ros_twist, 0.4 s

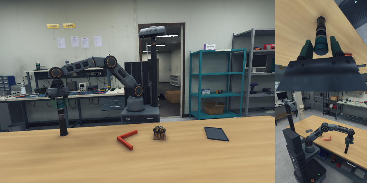R 434 -404 190, 1 1 -100, -86 52 0, 52. Base. Camera 1158 143 369, -98 -11 -15, -10 99 -4

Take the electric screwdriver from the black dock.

twist: {linear: {x: 0.000, y: 0.000, z: -0.054}, angular: {x: 0.00, y: 0.00, z: 0.00}}
gripper: {position: 0.052}
cmd_vel: {linear: {x: 0.000, y: 0.000}, angular: {z: 0.000}}
